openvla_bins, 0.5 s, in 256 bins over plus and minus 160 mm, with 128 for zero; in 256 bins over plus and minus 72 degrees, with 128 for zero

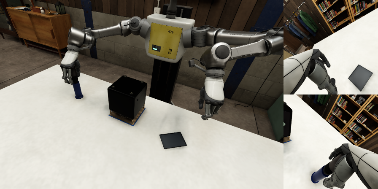R -384 -93 819, -7 79 61, -26 58 -77, 64, tips 12 11 134, 25 91 135, 7 91 136, -11 44 69. L 242 75 580, -7 78 62, 10 -61 78, 24, tips 15 -22 122, 17 -79 123, 7 -47 80, -11 -43 71. Base. Camera 599, 7 -78 -62

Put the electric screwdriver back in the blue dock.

129 122 124 128 128 128 161 128 128 128 128 128 128 128 128 128 128 128 129 128 128 128 128 128 128 59 128 128 128 128 128 128 128 128 128 128 128 128 128 128 128
